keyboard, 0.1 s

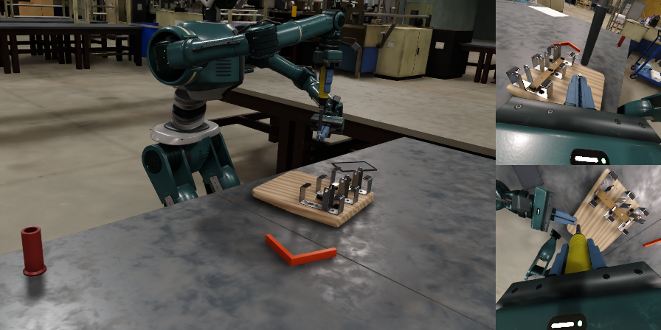R 261 252 1530, -1 100 0, 24 0 -97, 33. L 269 423 1548, -35 27 -90, -93 0 36, 3. Base. Camera 1353, 2 33 94, 100 -5 0

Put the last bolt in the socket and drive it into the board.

R> x33 L> a1 r1 s1 x3
